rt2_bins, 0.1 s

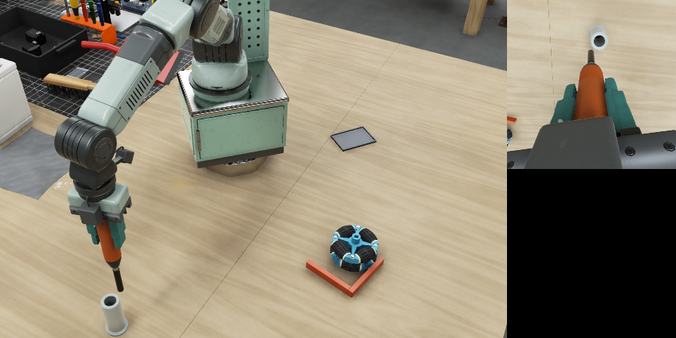R 490 -356 277, 0 0 -100, -49 -87 0, 33. Camera 1254 -290 1082, -72 20 -66, 27 96 0

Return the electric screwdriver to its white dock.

0 129 121 129 129 129 121 192
